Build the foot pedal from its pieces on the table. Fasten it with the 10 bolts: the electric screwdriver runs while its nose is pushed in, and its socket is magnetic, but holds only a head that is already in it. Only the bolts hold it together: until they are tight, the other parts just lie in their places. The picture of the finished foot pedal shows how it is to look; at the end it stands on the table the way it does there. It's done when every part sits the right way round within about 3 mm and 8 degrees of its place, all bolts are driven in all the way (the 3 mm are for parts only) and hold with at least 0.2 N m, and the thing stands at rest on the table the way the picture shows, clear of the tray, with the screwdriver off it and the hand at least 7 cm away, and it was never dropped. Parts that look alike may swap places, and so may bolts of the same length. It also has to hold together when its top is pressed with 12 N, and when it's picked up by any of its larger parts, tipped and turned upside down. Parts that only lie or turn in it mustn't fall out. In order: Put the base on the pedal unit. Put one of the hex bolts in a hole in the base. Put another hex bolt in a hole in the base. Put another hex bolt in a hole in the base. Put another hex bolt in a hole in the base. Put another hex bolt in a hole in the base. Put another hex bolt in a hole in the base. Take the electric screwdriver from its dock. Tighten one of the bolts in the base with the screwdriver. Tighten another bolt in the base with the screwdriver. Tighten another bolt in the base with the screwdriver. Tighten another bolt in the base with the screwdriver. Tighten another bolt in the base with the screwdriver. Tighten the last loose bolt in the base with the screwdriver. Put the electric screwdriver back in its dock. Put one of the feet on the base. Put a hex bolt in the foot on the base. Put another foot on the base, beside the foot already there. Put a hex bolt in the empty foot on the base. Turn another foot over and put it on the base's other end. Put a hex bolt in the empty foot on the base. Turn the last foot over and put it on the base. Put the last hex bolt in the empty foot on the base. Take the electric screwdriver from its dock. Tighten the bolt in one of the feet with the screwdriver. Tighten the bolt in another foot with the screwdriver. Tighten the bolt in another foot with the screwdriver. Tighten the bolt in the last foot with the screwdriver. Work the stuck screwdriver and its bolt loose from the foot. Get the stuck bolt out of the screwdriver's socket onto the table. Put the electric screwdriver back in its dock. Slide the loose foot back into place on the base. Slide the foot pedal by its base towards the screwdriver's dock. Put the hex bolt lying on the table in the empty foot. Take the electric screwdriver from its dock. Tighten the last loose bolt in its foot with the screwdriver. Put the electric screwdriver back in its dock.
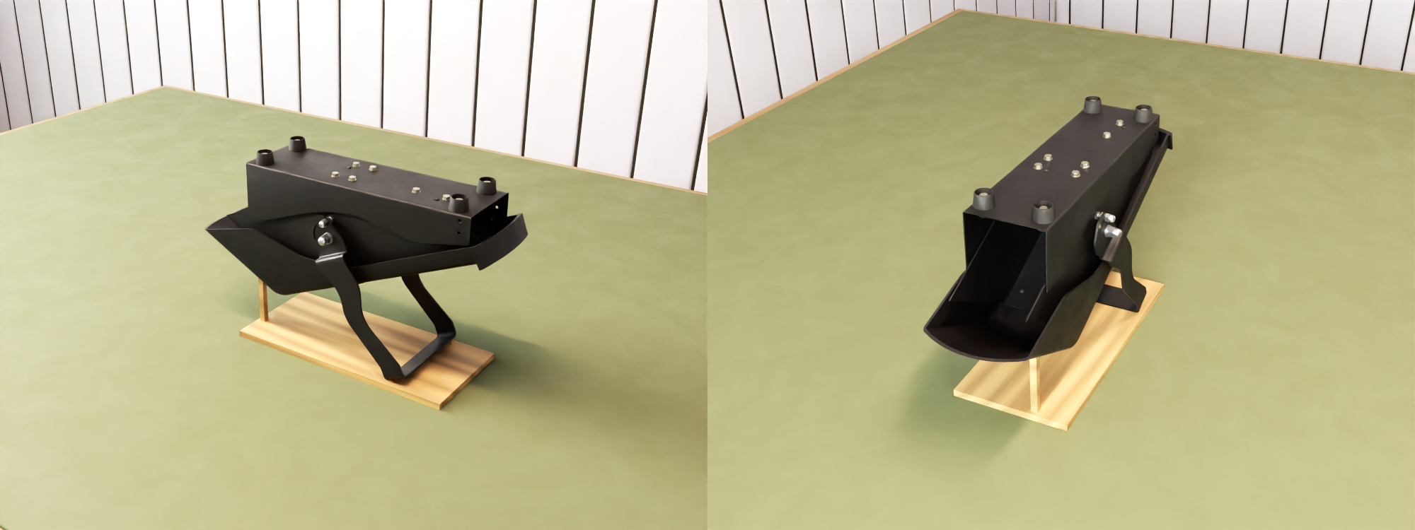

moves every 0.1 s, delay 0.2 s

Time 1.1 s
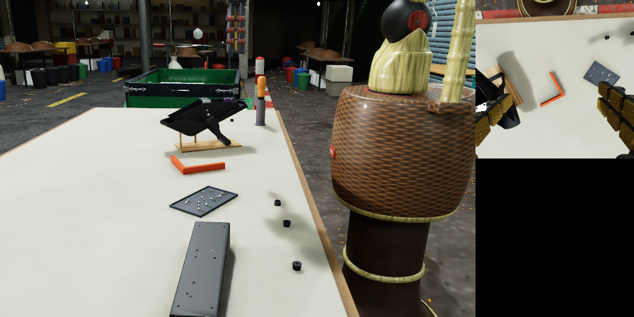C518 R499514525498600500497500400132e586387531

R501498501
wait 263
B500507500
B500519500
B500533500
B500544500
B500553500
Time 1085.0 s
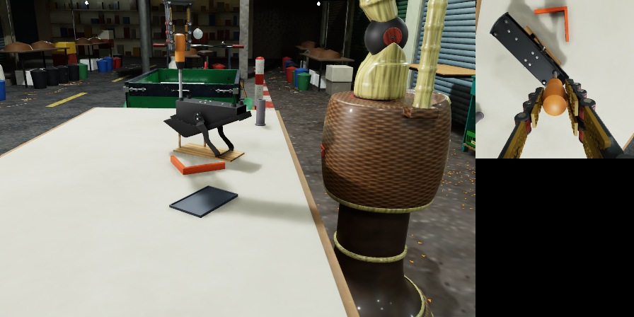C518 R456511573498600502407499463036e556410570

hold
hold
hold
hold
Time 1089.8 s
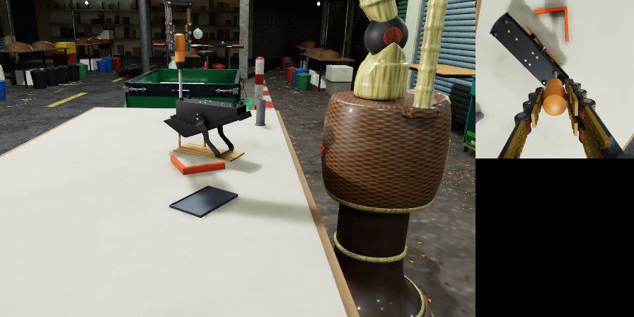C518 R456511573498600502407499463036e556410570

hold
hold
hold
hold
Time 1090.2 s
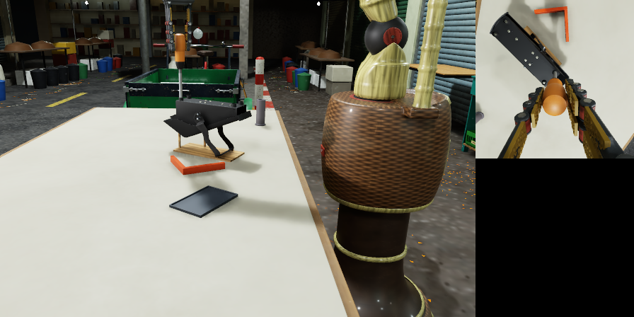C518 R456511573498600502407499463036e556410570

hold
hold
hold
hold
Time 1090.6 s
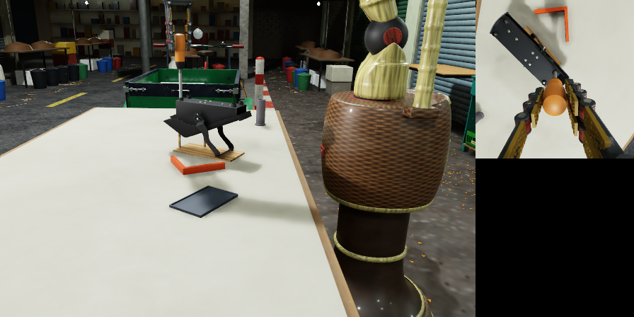C518 R456511573498600502407499463036e556410570

hold
hold
hold
hold
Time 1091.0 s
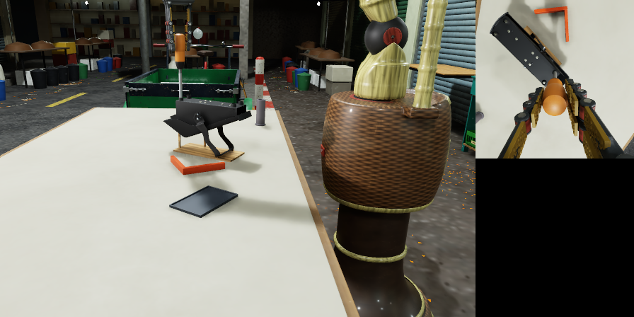C518 R456511573498600502407499463036e556410570

hold
hold
hold
hold
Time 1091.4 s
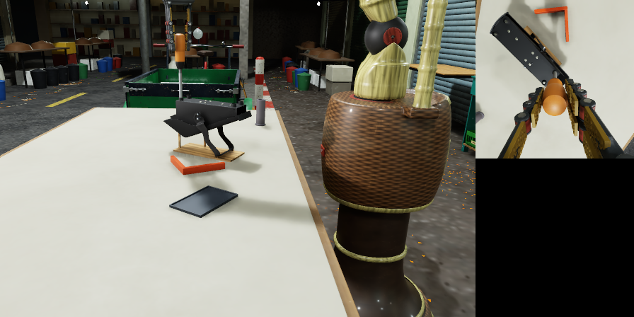C518 R456511573498600502407499463036e556410570

hold
hold
hold
hold
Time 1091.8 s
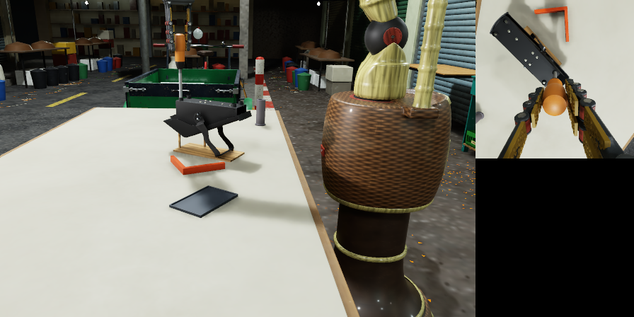C518 R456511573498600502407499463036e556410570

hold
hold
hold
hold
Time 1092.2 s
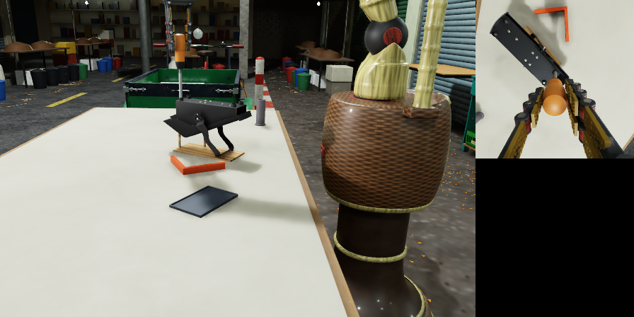C518 R456511573498600502407499463036e556410570

hold
hold
hold
hold
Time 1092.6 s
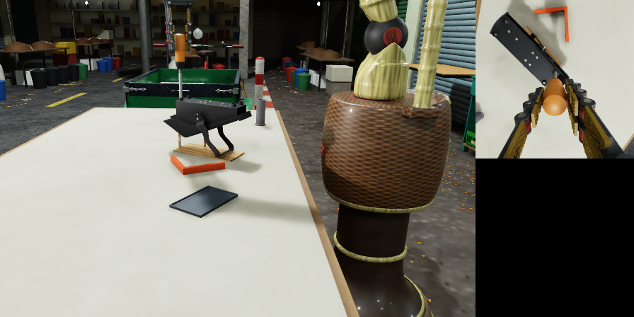C518 R456511573498600502407499463036e556410570

hold
hold
hold
hold
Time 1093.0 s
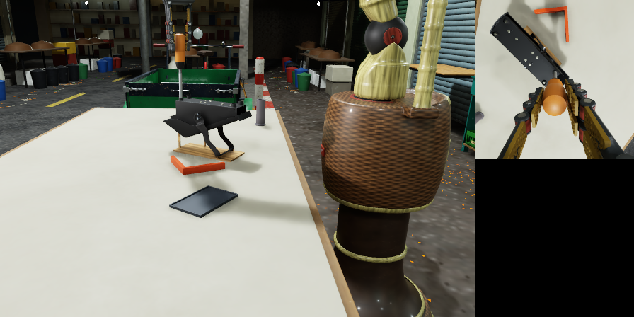C518 R456511573498600502407499463036e556410570

hold
hold
hold
hold
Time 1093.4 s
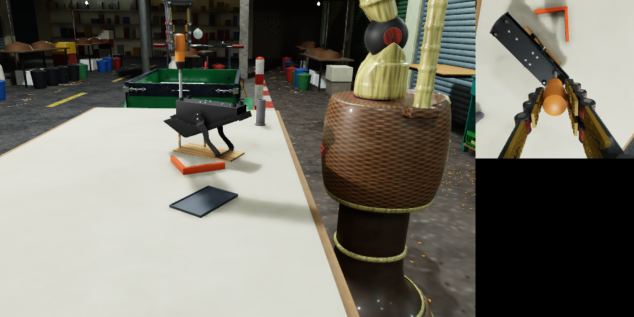C518 R456511573498600502407499463036e556411570

hold
hold
hold
hold
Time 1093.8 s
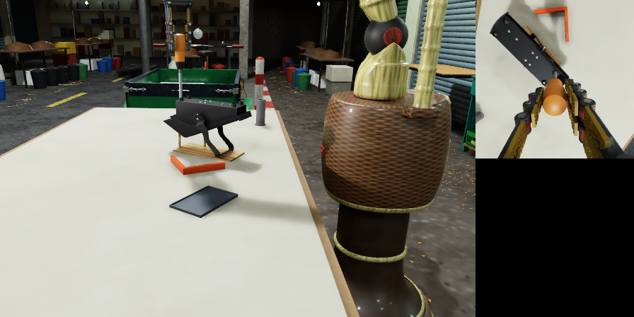C518 R456511573498600502407499463036e556410570

hold
hold
hold
hold
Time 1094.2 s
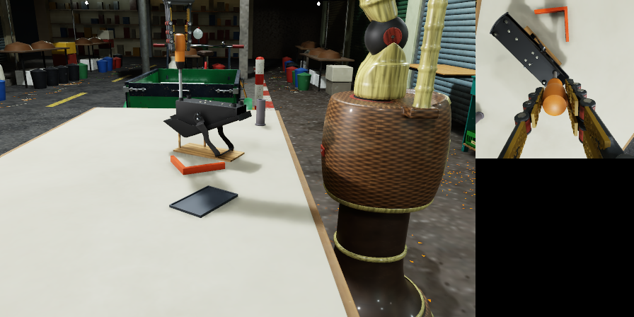C518 R456511573498600502407499463036e556410570

hold
hold
hold
hold
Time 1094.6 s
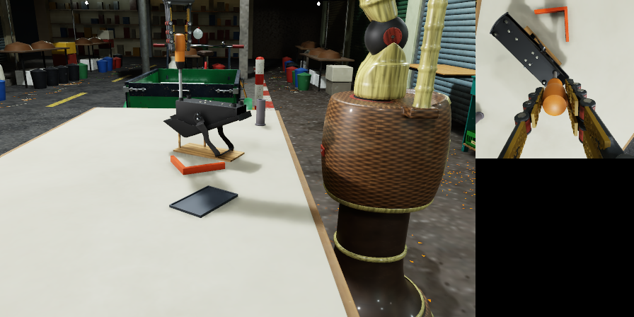C518 R456511573498600502407499463036e556410570

hold
hold
hold
hold
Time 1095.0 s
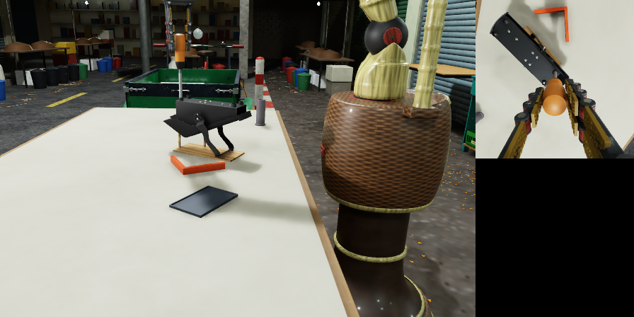C518 R456511573498600502407499463036e556410570

hold
hold
hold
hold
